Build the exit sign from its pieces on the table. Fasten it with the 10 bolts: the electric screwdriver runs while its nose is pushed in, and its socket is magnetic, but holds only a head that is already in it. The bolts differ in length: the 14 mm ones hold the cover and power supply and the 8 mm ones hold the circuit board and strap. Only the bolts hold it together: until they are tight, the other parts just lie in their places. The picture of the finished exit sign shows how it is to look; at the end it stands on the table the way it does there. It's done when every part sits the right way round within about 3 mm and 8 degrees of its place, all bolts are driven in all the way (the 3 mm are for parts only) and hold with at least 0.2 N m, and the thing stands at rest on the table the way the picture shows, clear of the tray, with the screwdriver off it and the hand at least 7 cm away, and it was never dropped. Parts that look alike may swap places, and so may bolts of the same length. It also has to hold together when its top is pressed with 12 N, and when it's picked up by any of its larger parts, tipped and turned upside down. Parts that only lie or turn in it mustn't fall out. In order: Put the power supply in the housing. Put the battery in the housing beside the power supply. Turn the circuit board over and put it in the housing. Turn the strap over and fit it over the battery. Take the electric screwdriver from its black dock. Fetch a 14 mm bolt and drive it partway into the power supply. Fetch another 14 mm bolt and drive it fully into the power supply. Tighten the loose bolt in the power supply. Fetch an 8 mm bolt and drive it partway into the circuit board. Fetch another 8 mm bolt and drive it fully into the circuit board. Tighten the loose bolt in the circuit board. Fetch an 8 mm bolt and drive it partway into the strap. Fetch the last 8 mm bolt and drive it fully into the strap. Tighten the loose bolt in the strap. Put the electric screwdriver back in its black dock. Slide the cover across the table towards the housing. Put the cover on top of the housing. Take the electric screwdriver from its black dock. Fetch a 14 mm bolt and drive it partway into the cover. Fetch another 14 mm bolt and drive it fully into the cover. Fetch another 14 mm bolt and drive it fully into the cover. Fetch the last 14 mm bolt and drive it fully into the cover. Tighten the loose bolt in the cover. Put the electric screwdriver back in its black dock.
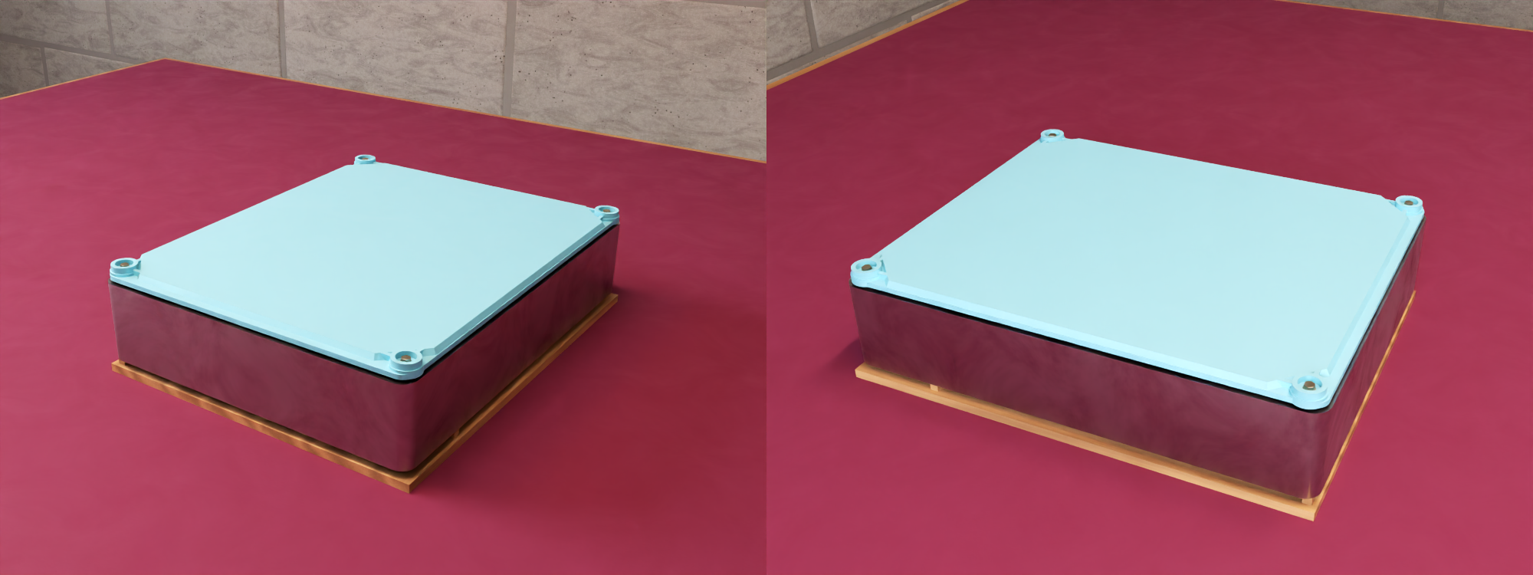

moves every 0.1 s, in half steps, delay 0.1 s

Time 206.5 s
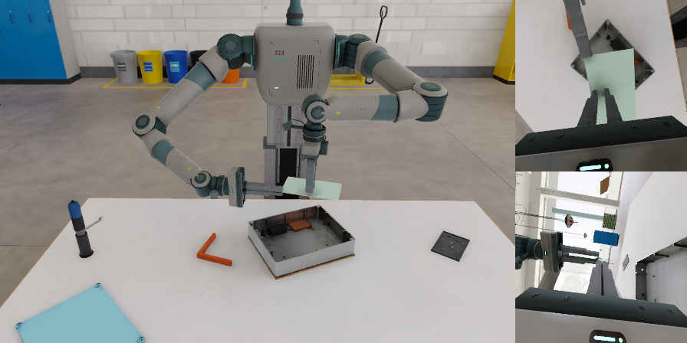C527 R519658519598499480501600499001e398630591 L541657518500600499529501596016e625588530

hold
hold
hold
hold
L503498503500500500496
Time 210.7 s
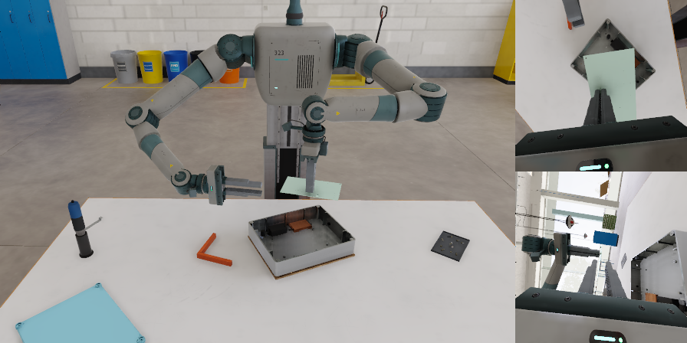C527 R502658523598499480501600500020e390625599 L541657518500600499529501596003e625588530

hold
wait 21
R500498503499500501500
R490500504490498510500 L500504506500512500500
R477502509476498521500 L499510510500524500500
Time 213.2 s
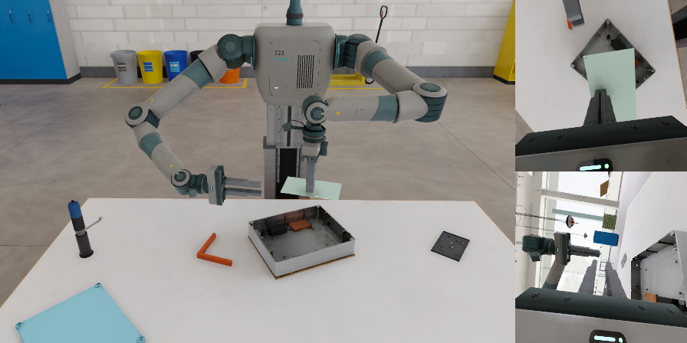C527 R502658523598499480500600499020e390625599 L541657518500600499529501596003e625588530

R462504513462496536500 L499520516500540500500
R449508517451494544500 L499526518500552500500
R442506519445490550500 L497530523500560500500
R437506522444486551500 L497530523500564500500
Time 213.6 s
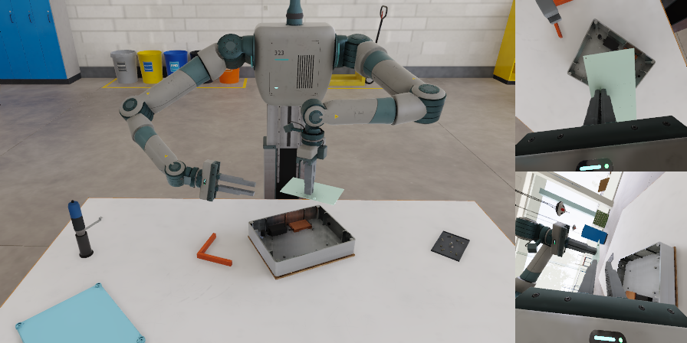C527 R495660524597515481481595477020e385618601 L541661520500600499551501586003e625589530

R435506523444482551500 L496532524500564500500
R434508522445478553500 L496534524500564500500
R437506522445474553500 L496534524500566500500
R437504522448470553500 L496534524500566500500
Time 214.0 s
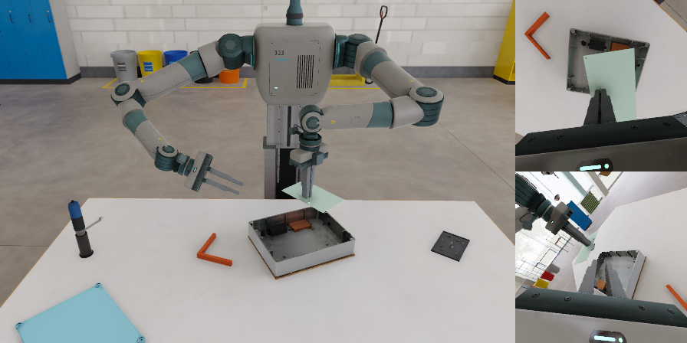C527 R484661528591537482460573445020e378605604 L539667523500600499579501561003e624591531

R437504522449466551500 L499534524500566500500
R435504520452464551500 L497534523500564500500e491504497
R434506522454460550500 L497534523500564500500
R432506520457458550500 L497532523500564500500
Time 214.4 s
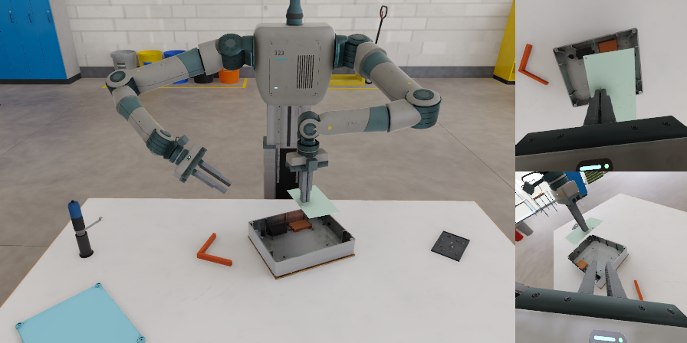C527 R473662531580558484456540419020e374595607 L539673527500600500596500527003e623593531

R431504522459454550500 L496532524500566500500
R431504522461452548500e493464507 L497534525500566500500
R431504522464448548500 L496534524500566500500
R431504522466446548500 L497532525500564500500
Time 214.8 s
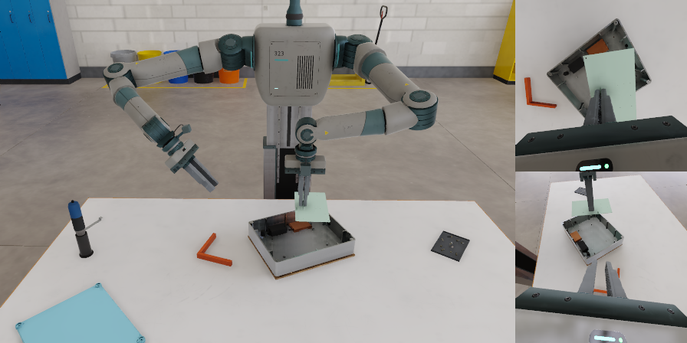C527 R461663534565575487473507404020e372588610 L538679530500600500599500488003e621594530

R432502520471444547500 L496532524500564500500
R431502519473442547500 L496532524500564500500
R428502519478440545500 L495534523500566500500
R428502519481438545500 L495534523500566500500
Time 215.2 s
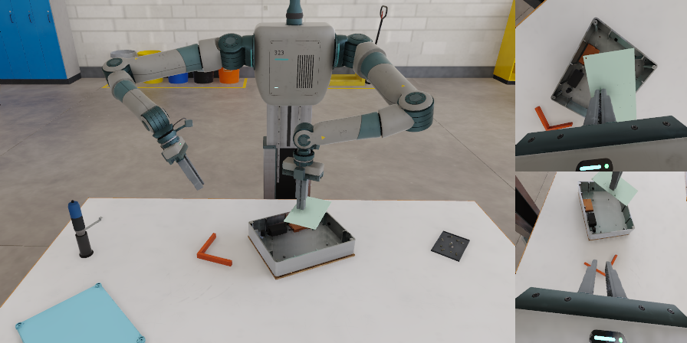C527 R449664537546588491507486401020e371584612 L537685534500600500588500452003e619595530

R428500522483436545500 L496534521500566500500
R429498523488436544500 L496532521500564500500
R429496523492434542500 L497530523500562500500
R429496520496434541500 L497528523500558500500
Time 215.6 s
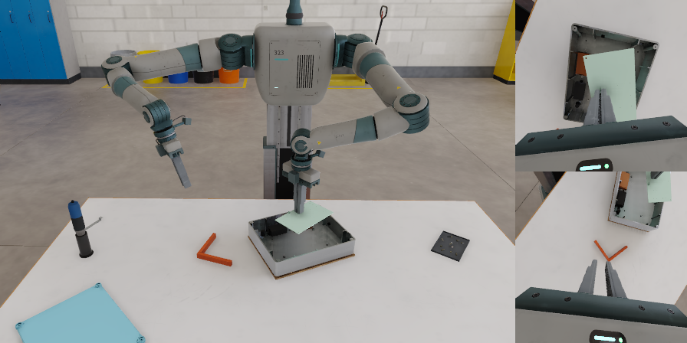C527 R436664540525597495547484413020e371582612 L535691537500600500563500423003e616596530

R436496516499440538500 L499526518500548500500
R445498516500450531500 L500520511500536500500
R460498512502462524500 L501516507
R473496510502476516500 L501512504500510500500
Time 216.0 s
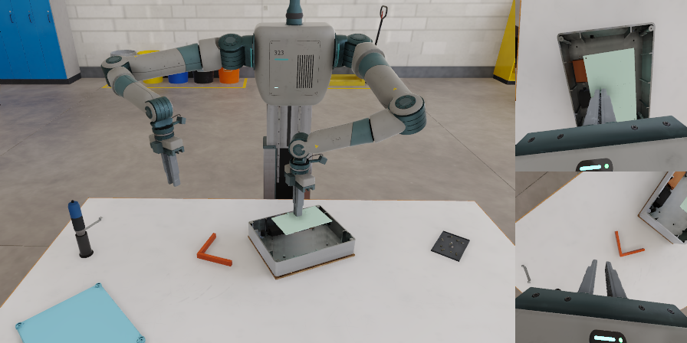C527 R426664543506600499575495434020e371582610 L535695540500600500540500409003e613597530

R486496506501486510500 L503510503
R493496504500492506500 L501508501
hold
R500496503
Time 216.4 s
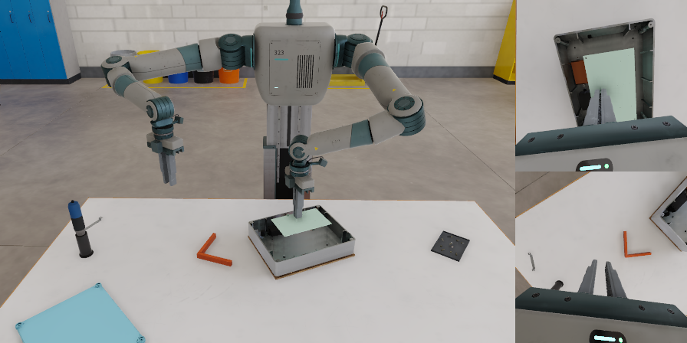C527 R423664544500600500581500441020e371582610 L535697540501600500538500407003e613598530

hold
L503498503
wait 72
L501508501
L500526503499500501500
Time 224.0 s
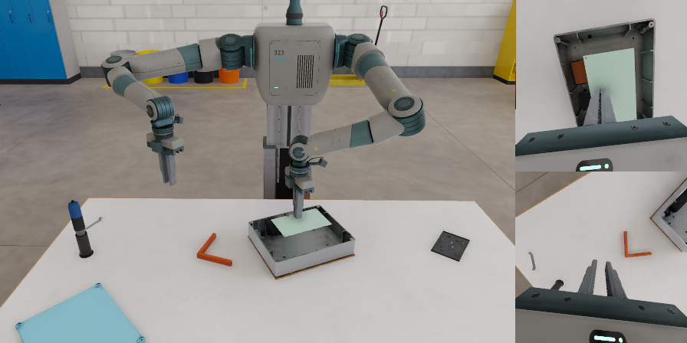C527 R423664544500600500581500442020e371582610 L535697540500600500538500407003e613598530

L500550503
L500568503
L501574501
L500568500499500501500
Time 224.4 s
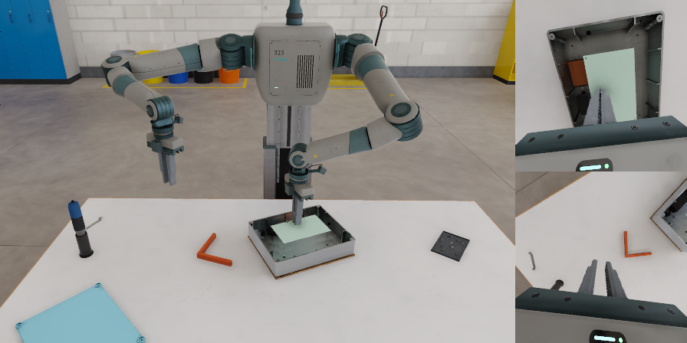C527 R423664544500600500581500442020e371582610 L534706540500600500538500407003e612603531

L501556501
L501538501
L503524503
L501514501
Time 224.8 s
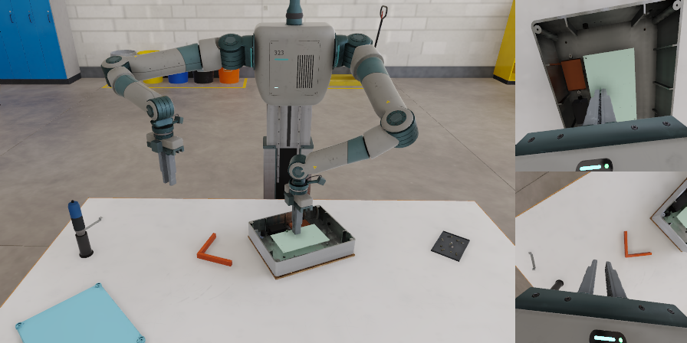C527 R423664544500600500581500442020e371582610 L534715540500600500538500407003e610609533

L501508501
hold
hold
hold
hold
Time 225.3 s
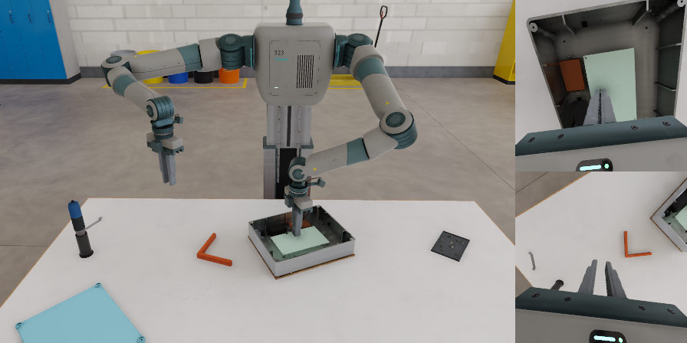C527 R423664544500600500581500442020e371582610 L534717540500600500538500407003e610611534

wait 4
L503502503
L503504503
L501506504
L500504503
L500504503
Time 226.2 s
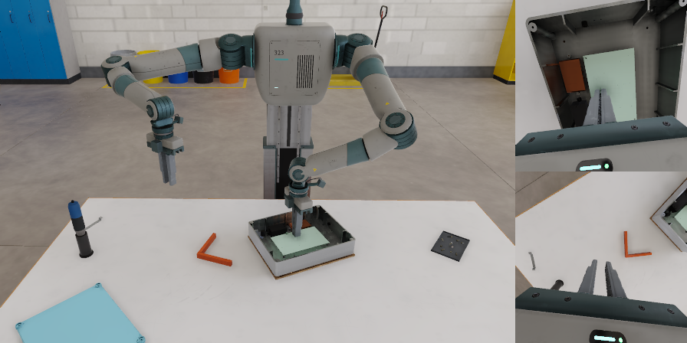C527 R423664544500600500581500442020e371582610 L534718540500600500538500407003e610611534

hold
L503502503
hold
hold
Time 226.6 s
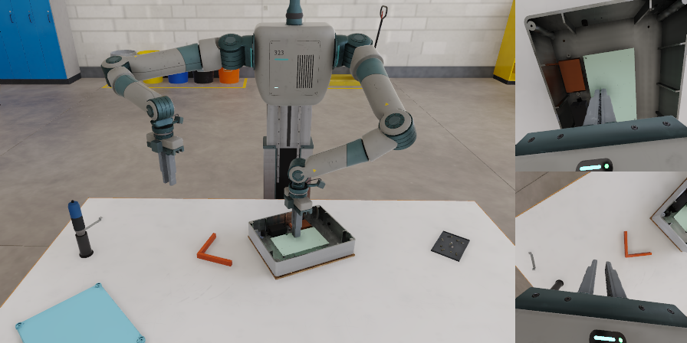C527 R423664544500600500581500442020e371582610 L534719540500600500538500407003e610612534

L501502501
hold
L501502501
L503502503
L503504503
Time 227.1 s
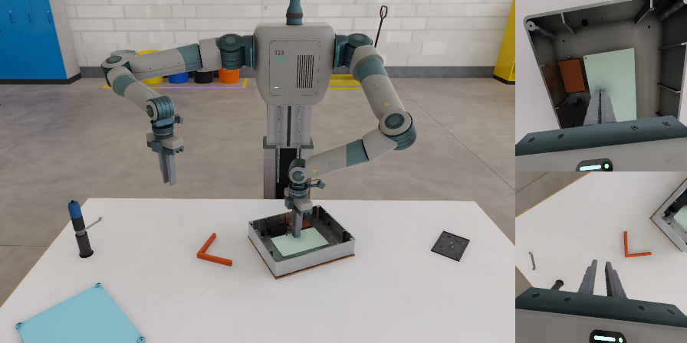C527 R423664544500600500581500442020e371582610 L534719540500600500538500407003e610612534

L501498501
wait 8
L503498503
L501498504
hold
hold
hold
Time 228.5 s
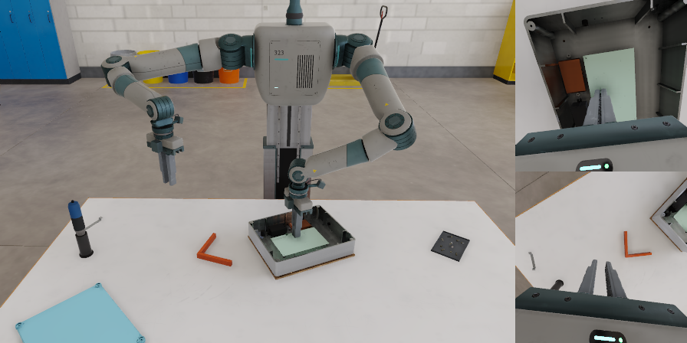C527 R423664544500600500581500442020e371582610 L534719540500600500538500407003e610612534

hold
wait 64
L501498501500500500515
L501498501500500500511
hold
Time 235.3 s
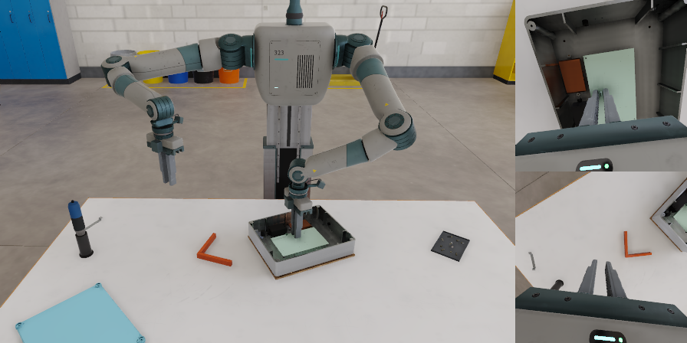C527 R423664544500600500581500442020e371582610 L534719540500600500538500407018e610612534

hold
R501498501500500500540
R496500504500502500540 L503480503
R487502507500506500532 L503454503
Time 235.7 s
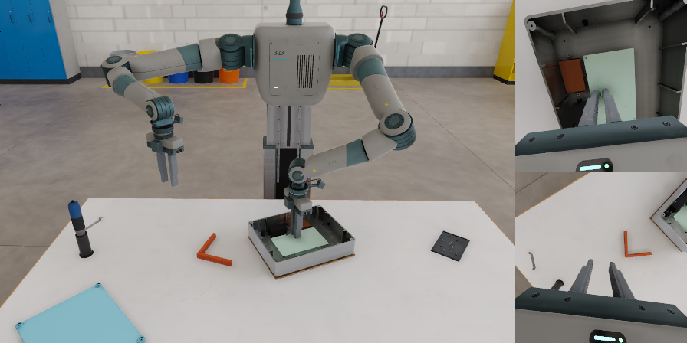C527 R423664544500600500581500442054e371582610 L534719540500600500538500407014e609612534

R476508510500512500500 L503428500500486500500
R469512512500516500500 L503414500500468500500
R462516513500518500500 L511420500500446500500
R458518514500520500500 L528440503500432500500
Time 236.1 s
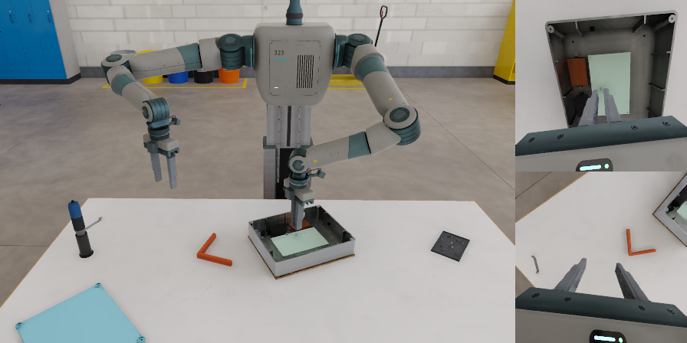C527 R418666545500600500577500436071e371581613 L534707540500600500548500412014e612607532

R452520517499522501500 L544460501500422500500
R452520517499524501500 L555472501500418500500
R451520519499524501500 L559476500501418501500
R449520517500524500500 L561478501501418501500
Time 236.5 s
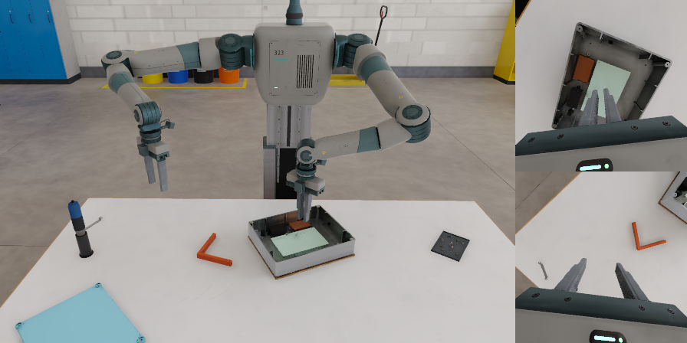C527 R410669547500600500568500427071e369579618 L541700540500600500581500442014e620606534

R449520517500524500500 L561478501500420500500
R448518516500524500500 L561480501500420500500
R448518516500524500500 L561480501500418500500
R449520517500524500500 L561480501500418500500
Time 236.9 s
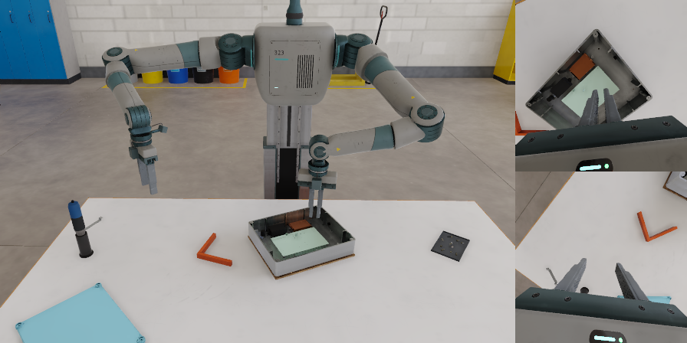C527 R401673550500600500557500418071e369577622 L552697540499600500599501485014e632607539

R451522519500524500500 L561478501500418500500
R449522517499524501500 L561478501500418500500
R448520519499524501500 L561478501500418500500
R449520520499524501500 L561476501500418500500
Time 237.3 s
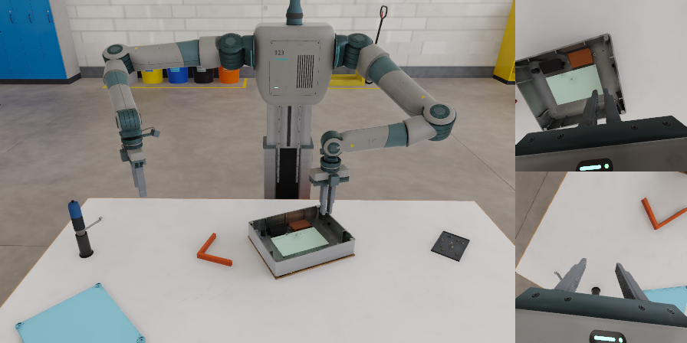C527 R392677552500600500545500411071e368575626 L562693540499600500594501533014e643609544

R451520519500524500500 L561476501500420500500
R449520517501524501500 L561478501501420499500
R448520516500524500500 L561478501501418499500
R446522517500524500500 L561480501500418500500
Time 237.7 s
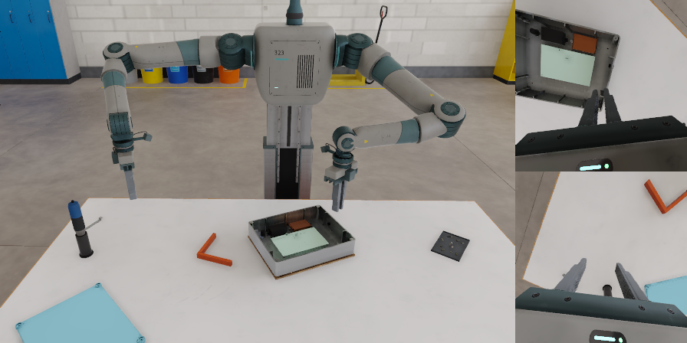C527 R383681555500600500532500405071e368573628 L571689540500600500569500573014e654609551

R446522517499524501500 L561478501500418500500
R449520517500524503500 L562478500500418500500
R449520517499524501500 L564478501500420500500
R449520515500524500500 L564478501500420500500e548484539
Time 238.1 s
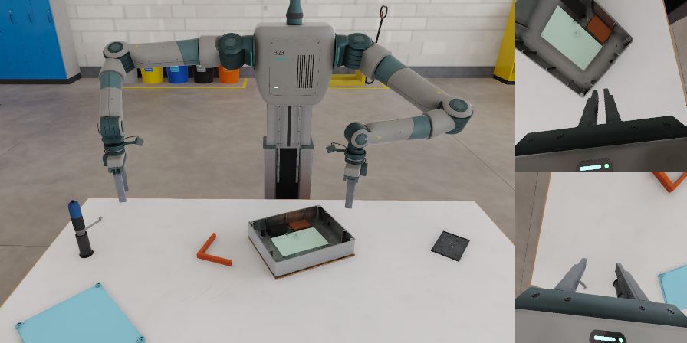C527 R374685557500600500518500402071e368573630 L581686540500600500527500596014e663609558

R448520516500524500500 L561478501500418500500
R448520516500524500500 L558478501500418500500
R449520517499524501500 L559478500500418500500
R449520517499524501500 L561478498500418500500
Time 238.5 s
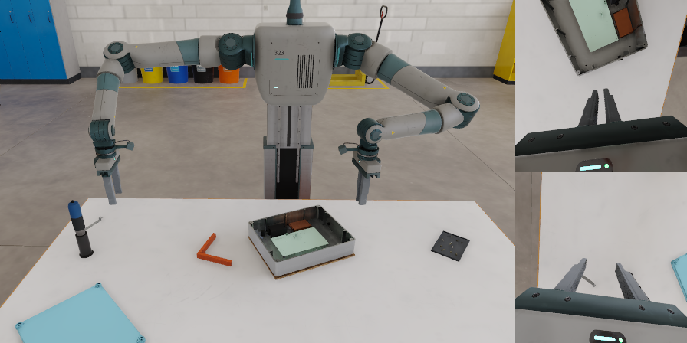C527 R365689560500600500504500400071e368573630 L591682540500600500479500598014e671606565

R449520517500524503500 L562478502500418500500
R448520519501524501500 L561480504500420500500
R448522516500524500500 L561480504500420500500
R446522515500524500500 L561478501500420500500
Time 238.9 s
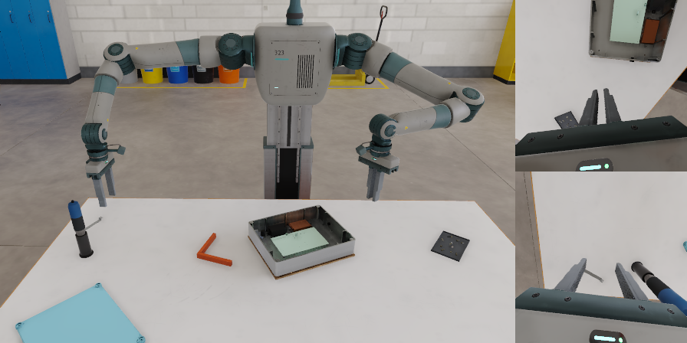C527 R356693562500600500490500401071e368574629 L601679540500600500437500577014e678604573

R446522515500524500500 L561478501501418501500
R448520516499524501500 L561478501501418501500e533472538
R449520517499524501500 L561480501500418500500
R451518516499524501500 L561480501500418500500
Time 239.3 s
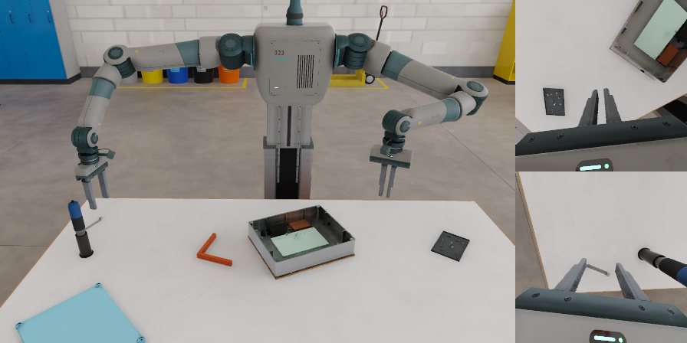C527 R347697565500600500476500403071e368576628 L611675540500600500408500539014e684600581

R451518516501524501500 L559480500500418500500
R451518516501522501500 L561482498500418500500
R453520516501520501500 L559480500500420500500
R458520514499520501500 L561480501500420500500
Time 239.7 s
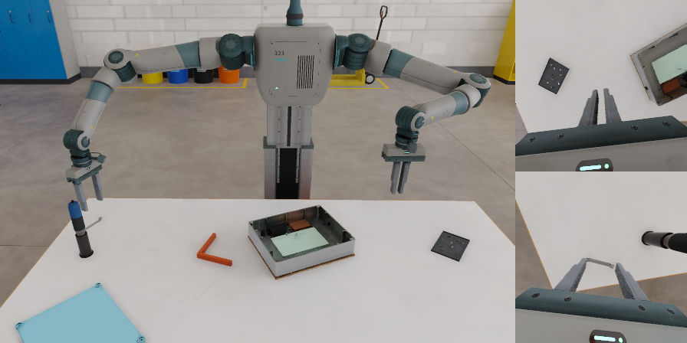C527 R338701567500600501463501407071e368580626 L621672540500600500400500492014e689596588

R469520512499518501500 L561478504500418500500
R476516510499514501500 L562478502500418500500
R486514509 L561478501500418500500
R494514506 L561478501500420500500
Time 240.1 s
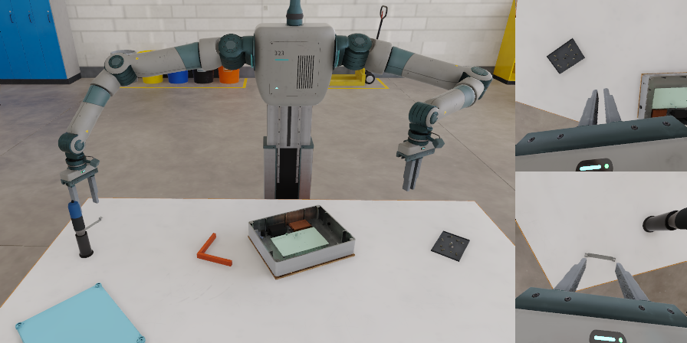C527 R333704569500600500454500411071e369583624 L631669540500600500415500447014e694591595

R500512503e503506486 L557480500500426500500
R501508501 L550482501500434500500
R500504500 L538486501500450500500
L525490500500466500500
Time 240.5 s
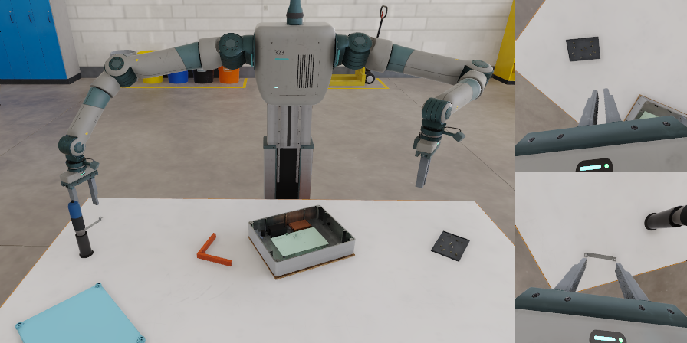C527 R332706569500600500453500412071e369584622 L640665539500600501445500417014e696586602

R501502501 L516492501500480500500
L508494500500488500500
R501500501
hold
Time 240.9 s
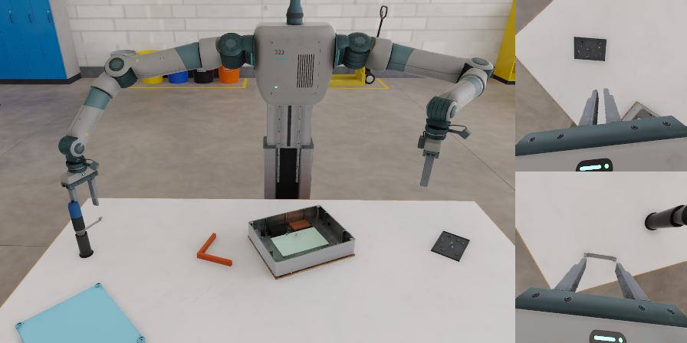C527 R332707569500600500453500412071e370585622 L642664539500600501456501410014e697585603

hold
hold
hold
hold
hold
hold
hold
hold
R500498503
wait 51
R501500501500500500478
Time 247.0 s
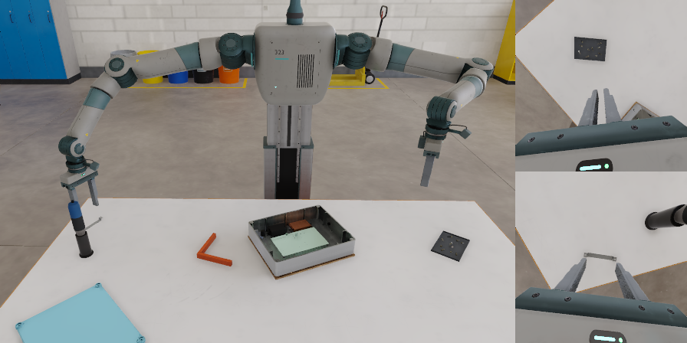C527 R332707569500600500453500412071e370585622 L642664539500600501456501410014e697585603

R503518503
R503538506500502500500
R503556506
R503562506
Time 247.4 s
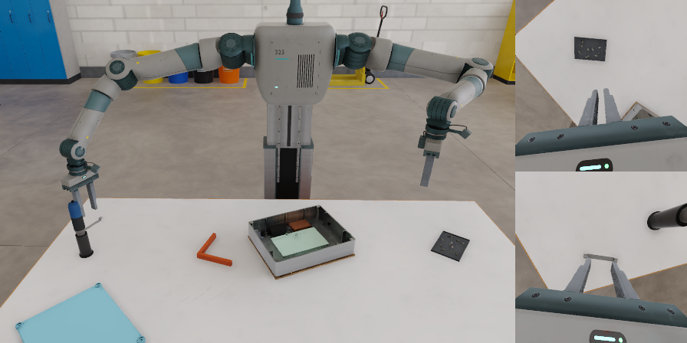C527 R332711569500600500453500412049e370587621 L642664539500600501456501410014e697585603

R503562503501500501500
R501554504
R501540504
R500526503500500500500
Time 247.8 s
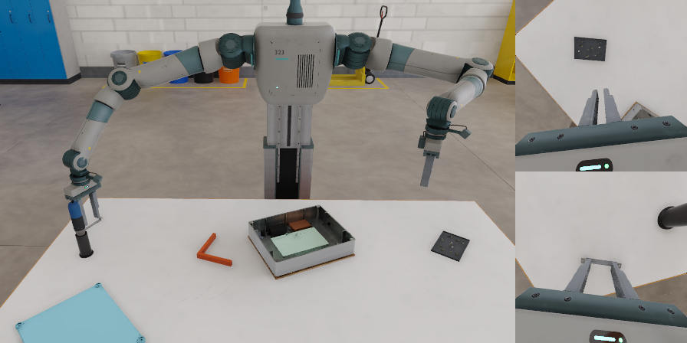C527 R333722570500600501453501412049e372595616 L642664539500600501456501410014e697585603

R500514500
hold
R501502501
hold
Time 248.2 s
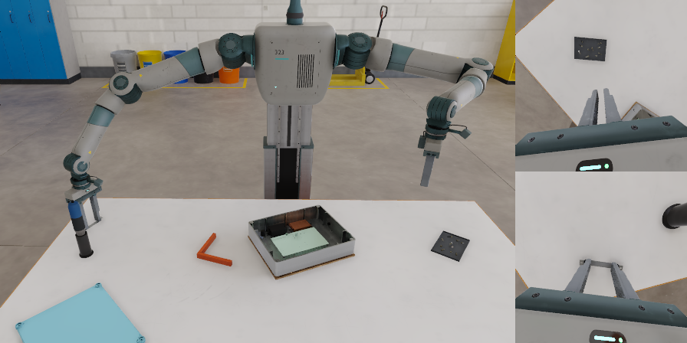C527 R332725570500600501453501412049e374599615 L642664539500600501456501410014e697585603

hold
hold
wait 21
R500498503500500500515
hold
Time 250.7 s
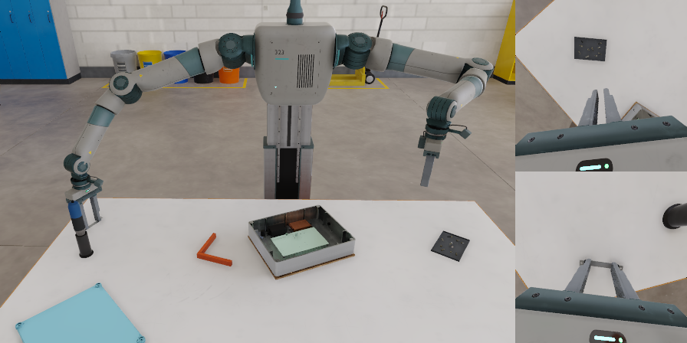C527 R333725570500600501453501412049e374599615 L642664539500600501456501410014e697585603

hold
hold
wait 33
R501492501 L500498503500500500540
R504470501499500499500 L492494503501500504540
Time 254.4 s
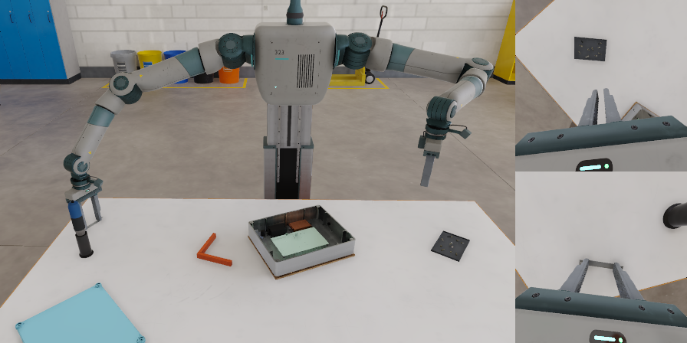C527 R332725570500600501453501412059e374599615 L642664539500600501456501410014e697585603

R513448501496500496500 L480488500503502506540
R545436497491498486500 L467482499504504510540
R582438488484496476500 L455476497506506511540
R610444482481496470500 L448472496509508514540
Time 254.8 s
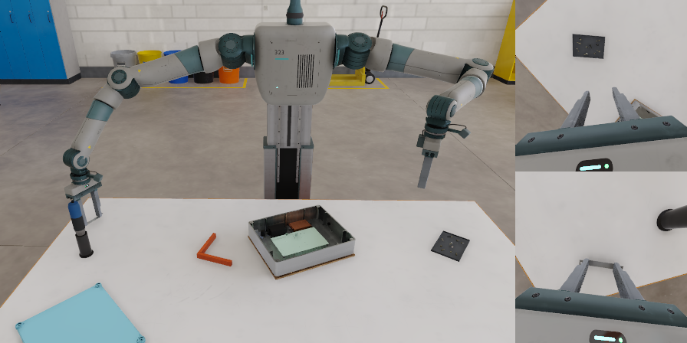C527 R335718570503600499453500412059e372593618 L639663539497600502455501411054e697585602

R621448479479496468500 L441470495510508515540
R630450479480496466500 L436468493509508517540
R633450479480496466500 L436466493509508517500e484508459
R633450479479494468500 L436466496509508517500
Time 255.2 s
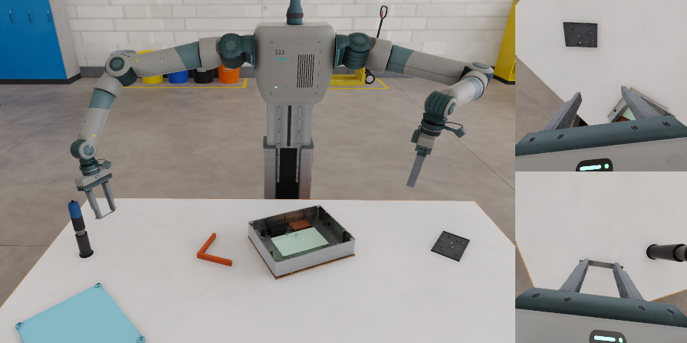C527 R354710566520597488455498411059e369583626 L630658538489599507451501413096e694588596

R630450479479494468500 L438466498509508517500
R627450479479496468500 L436466499507508518500
R626450478477496466500 L438466498507508518500
R626450478477496466500 L436468496509508520500
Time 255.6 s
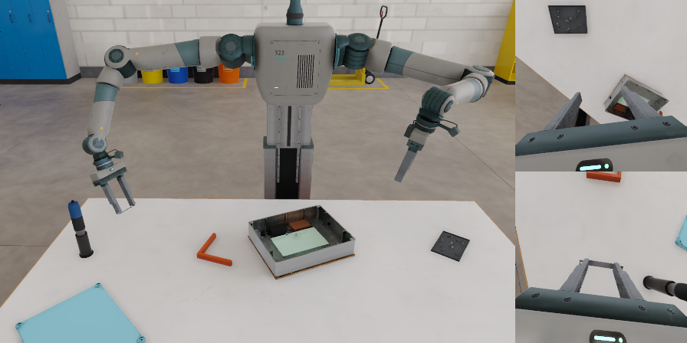C527 R375702563537590478457496410059e368577630 L619652537480597513447500415096e692589590

R626450481477496466500 L438466495509508520500
R627450482477496469500 L438466495507508518500
R626448484477496469500 L439464496507508518500
R626446484477496469500 L438466498507508518500
